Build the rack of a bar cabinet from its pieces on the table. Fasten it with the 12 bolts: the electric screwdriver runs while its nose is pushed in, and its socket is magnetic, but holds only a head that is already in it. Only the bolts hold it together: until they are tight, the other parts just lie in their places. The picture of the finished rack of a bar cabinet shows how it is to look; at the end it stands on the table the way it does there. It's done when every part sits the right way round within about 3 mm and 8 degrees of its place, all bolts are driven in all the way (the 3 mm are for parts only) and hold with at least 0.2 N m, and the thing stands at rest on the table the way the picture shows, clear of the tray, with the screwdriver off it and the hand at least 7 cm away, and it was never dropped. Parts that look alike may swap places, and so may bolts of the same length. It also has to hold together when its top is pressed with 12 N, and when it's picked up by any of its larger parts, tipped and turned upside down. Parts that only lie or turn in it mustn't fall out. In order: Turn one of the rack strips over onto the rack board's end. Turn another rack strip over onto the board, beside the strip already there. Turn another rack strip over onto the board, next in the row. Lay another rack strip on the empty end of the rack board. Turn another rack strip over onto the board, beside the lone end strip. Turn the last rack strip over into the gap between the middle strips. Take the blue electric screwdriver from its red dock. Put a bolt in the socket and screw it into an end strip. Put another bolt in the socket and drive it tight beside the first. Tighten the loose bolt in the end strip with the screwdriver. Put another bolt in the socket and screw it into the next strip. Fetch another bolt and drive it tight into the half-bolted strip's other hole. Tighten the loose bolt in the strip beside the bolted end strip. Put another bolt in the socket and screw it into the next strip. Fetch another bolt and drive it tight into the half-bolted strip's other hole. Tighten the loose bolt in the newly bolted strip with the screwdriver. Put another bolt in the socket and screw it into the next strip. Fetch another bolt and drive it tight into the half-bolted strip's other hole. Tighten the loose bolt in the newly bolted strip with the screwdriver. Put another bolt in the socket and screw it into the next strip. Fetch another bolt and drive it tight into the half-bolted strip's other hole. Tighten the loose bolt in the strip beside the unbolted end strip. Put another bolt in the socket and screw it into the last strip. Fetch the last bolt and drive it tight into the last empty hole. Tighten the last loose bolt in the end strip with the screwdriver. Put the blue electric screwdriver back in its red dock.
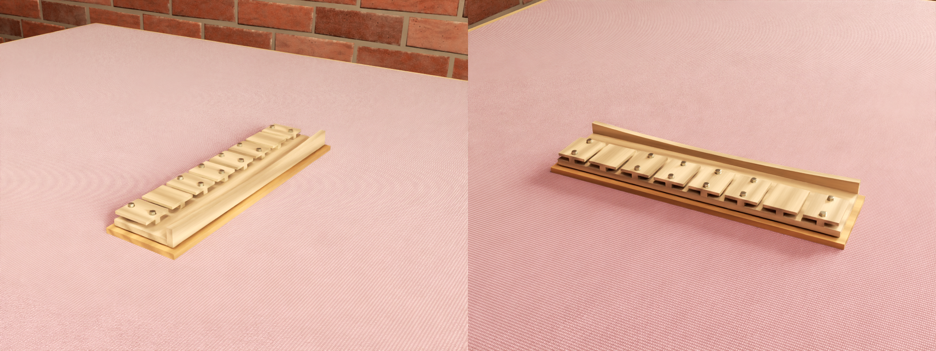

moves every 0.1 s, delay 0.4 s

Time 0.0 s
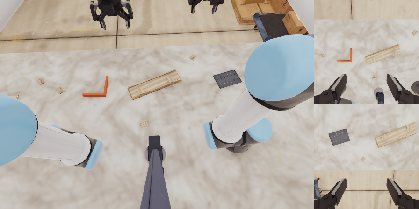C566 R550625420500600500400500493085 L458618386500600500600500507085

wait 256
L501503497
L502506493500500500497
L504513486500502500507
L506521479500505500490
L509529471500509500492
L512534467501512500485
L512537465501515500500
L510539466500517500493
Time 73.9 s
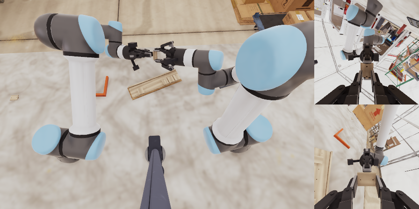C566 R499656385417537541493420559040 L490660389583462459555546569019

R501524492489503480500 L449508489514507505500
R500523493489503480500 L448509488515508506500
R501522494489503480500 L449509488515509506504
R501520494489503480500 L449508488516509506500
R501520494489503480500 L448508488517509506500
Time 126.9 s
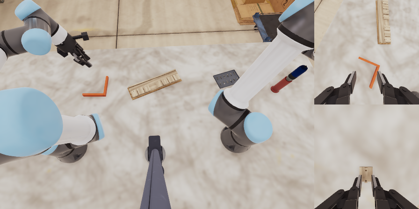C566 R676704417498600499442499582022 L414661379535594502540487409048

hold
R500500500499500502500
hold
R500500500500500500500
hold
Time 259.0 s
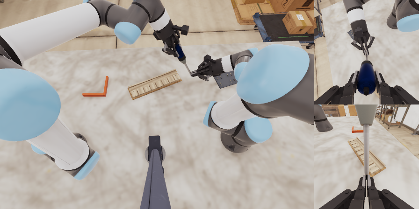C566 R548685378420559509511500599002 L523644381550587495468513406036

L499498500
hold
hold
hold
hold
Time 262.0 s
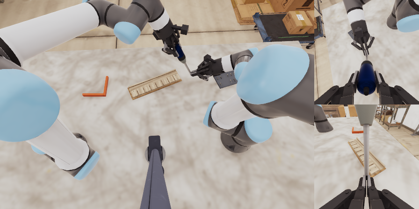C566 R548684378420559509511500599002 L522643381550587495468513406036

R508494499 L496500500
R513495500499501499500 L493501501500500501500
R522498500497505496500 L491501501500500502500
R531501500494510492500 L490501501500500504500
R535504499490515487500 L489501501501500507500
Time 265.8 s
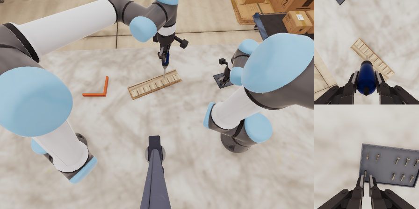C566 R597705376500600500590500544010 L509656382503600500465501406036

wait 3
R500501500 L500500500
R500502501 L500501499
R500503501 L500501499
R500503500 L500501500
R500502500 L501501500
R501501500 L501501500
R501501500
R501502500
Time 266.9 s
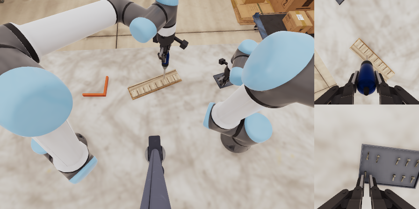C566 R597706376500600500590500544010 L509656382503600500465501406036

hold
R500501501
R500501501
R500501500
R500501500
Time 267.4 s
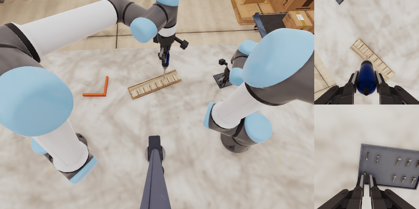C566 R597707376500600500590500544010 L509657382502600500465501406036

R500501500
R500501500
hold
hold
hold
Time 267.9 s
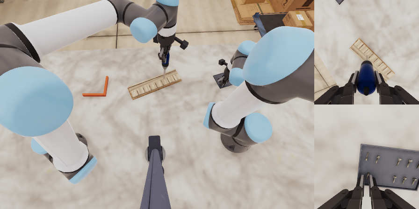C566 R597707376500600500590500544010 L509657382502600500465501406036

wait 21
R500501500500500500495
R500501500500500500495 L501501501
L501500502
L501499502
hold
hold
hold
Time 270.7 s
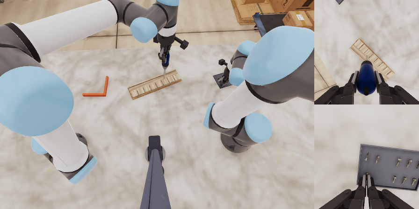C566 R597707376500600500590500544002 L509657382502600500465501406036

L500499500
L500500500
hold
hold
hold
hold
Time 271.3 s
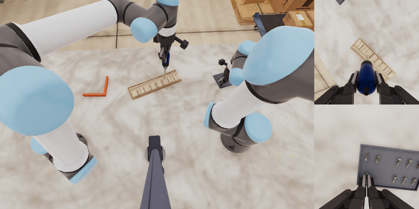C566 R597707376500600500590500544002 L509657383503600500465501406036

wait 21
L499501499
L499502499
L499502499
L499501499
L499501499
L500501500
L500501500
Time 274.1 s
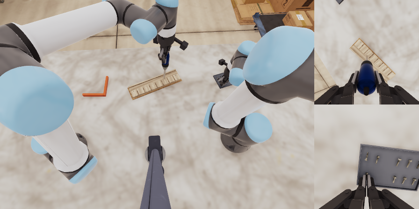C566 R597707376500600500590500544002 L509658382503600500465501406036

L500501500
hold
hold
hold
hold
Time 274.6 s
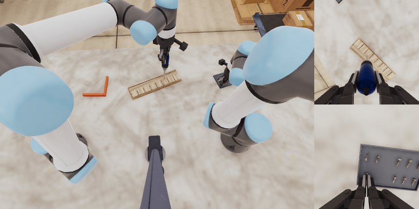C566 R597707376500600500590500544002 L509659382503600500465501406036

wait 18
R500500500
R500497499 L500502500
R500493500 L500503500
R499487501501498501500 L500504500
R495482500502496504500 L500504500
R488480501504493507500
R480481502505489510500 L500503500
R475485502506486512500
R473488502507486513500
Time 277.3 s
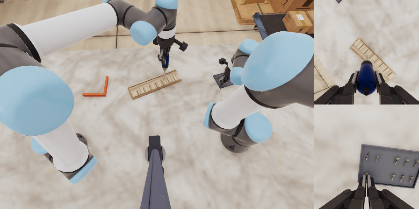C566 R597704376499600501589500545002 L509659382503600500465501406036

R473490501508486514500 L500503500
R474492501508485514500 L500504500
R474494502508485514500
R474495502508485514500
R475495501508485514500
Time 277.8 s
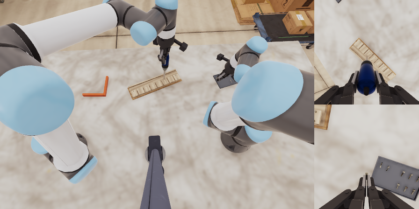C566 R586695377480598509577510563002 L509660382503600500465501406036

R475495500507485514500
R474495500507485514500 L499503500
R474495500508485514500 L499504500
R473495501508485514500
R473495501508485515500
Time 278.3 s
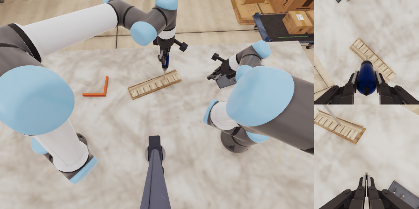C566 R573691378456589513556515582002 L509660382503600500465501406036

R473495501508484515500
R473496501507485514500 L500504500
R473496501507486513500
R474496501506488511500
R478497500504491509500
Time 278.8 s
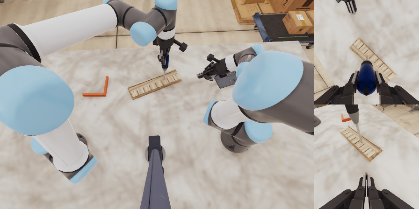C566 R557688378430571508523512597002 L509660382503600500465501406036

R483497500503493507500
R489498500502496505500 L500500500
R493499500501498503500 L500499500
R497500499501499501500 L500500500
hold
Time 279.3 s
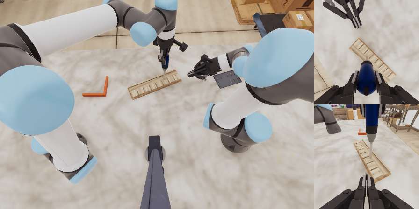C566 R543686378416554497498503600002 L509660382503600500465501406036

hold
hold
hold
hold
hold
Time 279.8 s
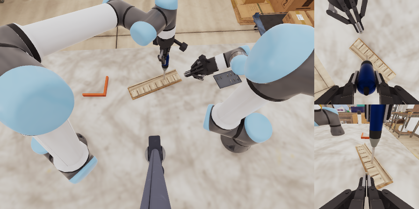C566 R540685378414551494493500600002 L509660382503600500465501406036

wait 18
L497501499501500499500
L494501497501500497500
L489501496503500494500
L485502494504500492500
L484502493504500491500
L484503493504500491500
L484504492505500491500
L484505492505500491500
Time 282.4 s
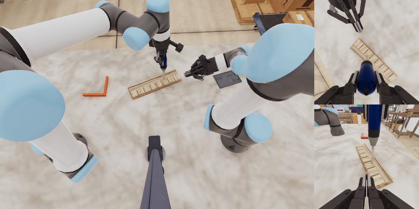C566 R540685378414551495494500600002 L505660381511599504465507407036

L485505492504500491500
L486506493504500492500
L488506494503500493500
L489505495502500493500
L493500497501500496500
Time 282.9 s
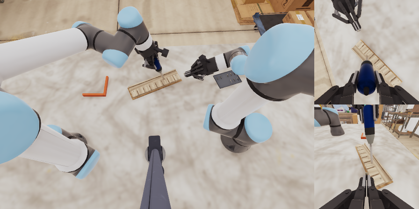C566 R540685378414551495493500600002 L496662376531594513468523408036

L496493498
L500483499499501500500
L503474499498501498500
L513470500497501497500
L524468501496501495500
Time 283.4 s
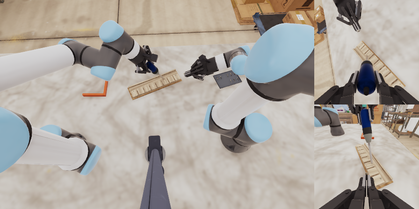C566 R540685378414551495493500600002 L491663374542589518472532409036

L528470502494501495500
L529470502494502494500
L527476501496502495500
L524482501497501496500
L517491500
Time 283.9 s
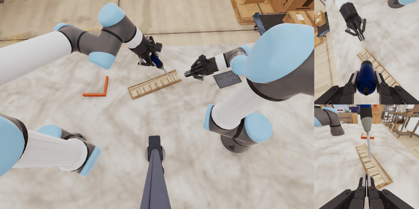C566 R540685378414551494493500600002 L498649374547587512472528408036

L509501500
L504503500
L501501500500500499500
hold
hold
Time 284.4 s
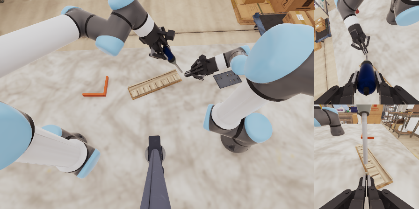C566 R540685378414551494493500600002 L509640374552585506472523407036

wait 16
L501500501
L503503501
L505506501
L504505501
L502502501500500500500
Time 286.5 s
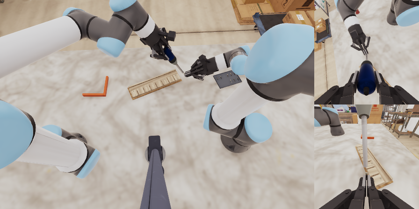C566 R540685378414551495493500600002 L511641374552585506472524407036

L501501501
hold
L501502500
L502503500
R500499500 L503504500
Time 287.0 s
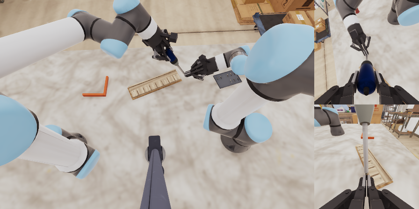C566 R540685378414551494493500600002 L513644375552585506472524407036

L503505501
L502505501
L502505500
hold
L500501500
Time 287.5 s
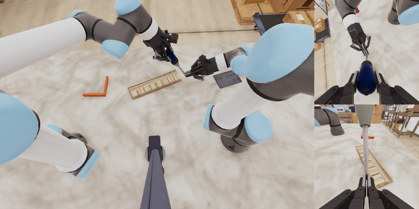C566 R540685378414551494493500600002 L513645375552585506472524407036

L498499500
L498497500
L498498500
hold
hold
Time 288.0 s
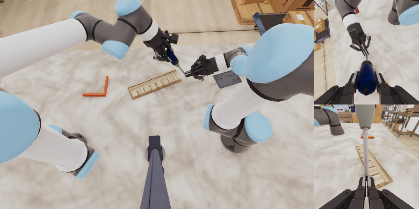C566 R540685378414551495494500600002 L514645375553585505472524407036

hold
hold
hold
hold
hold
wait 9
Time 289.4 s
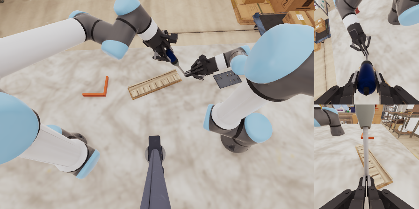C566 R540685378414551495494500600002 L513645375553585505472524407036

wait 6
R500501500500500500504
hold
R501500500
R504498500
R506496500
R509494500 L498499500
R513495500499500499500 L495500500
R521498501498503497500 L492501500500500501500
R530501502496508494500 L492501500499500504500
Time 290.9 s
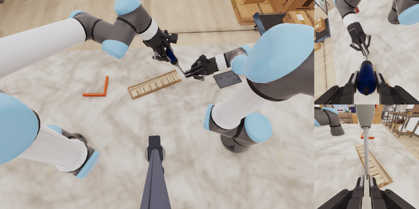C566 R540685378414551495494500600010 L513645375552585506472524407036

R539503503492514488500 L495500500499500509500
R545505503489519484500 L498500500499500513500
R546506503489521482500 L501500501498500517500
R545507503488522480500 L503502501498500519500
R542507503488522480500 L505504502498500519500
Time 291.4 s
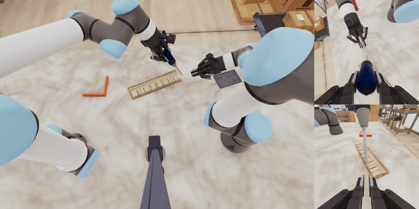C566 R551683378416554498500503600010 L510645375550587505471522407036

R540506503488522480500 L506507502498500518500
R539506502488523480500 L505511501499500515500
R540506501488523480500 L504514500499500510500
R541508500489522480500 L502513500499500505500
R542510500488522480500 L500511500
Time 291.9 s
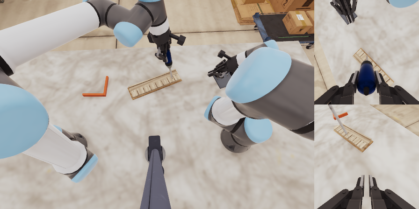C566 R573686380437577512537516592010 L510647376523597502466510406036

R544514501488523480500 L500508500
R543519501489521481500 L500505500
R532526501493515486500
R519528502496509491500 L500499500
R509523501
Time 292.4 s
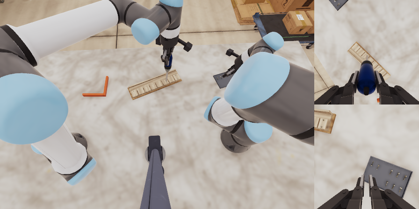C566 R597691380477597510579513560010 L512654376503600500465501406036

R502515500
R500507500
hold
hold
hold
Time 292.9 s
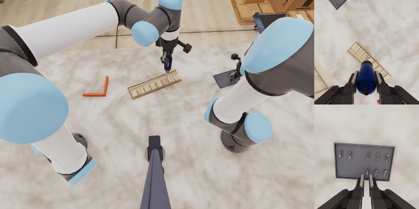C566 R612702381499600500592501538010 L512655376503600500465501406036

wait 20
R500501500
R500503500 L500501500
R500504501 L500502501
R501504500 L500502501
R501503500 L500501500
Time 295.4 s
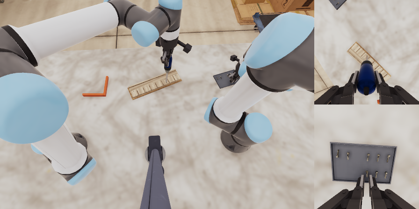C566 R612705381500600501592500538010 L512655376503600500465501406036

L500501500
R500501500 L500501500
R500501500
R500502499
hold
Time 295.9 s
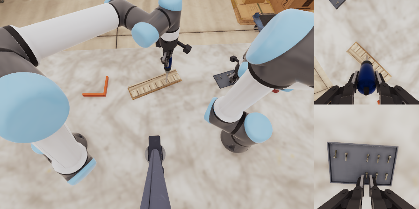C566 R612707381500600500592500538010 L512657376503600500465501406036

R500501500
hold
hold
hold
hold
hold
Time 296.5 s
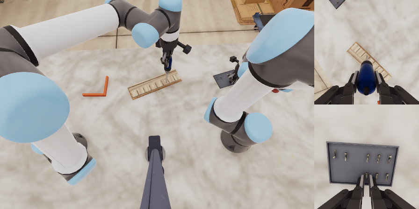C566 R612707381500600500592500538010 L512657376503600500465501406036

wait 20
R500501500500500500490
L500500500
L500501500
L499501500
L499501500
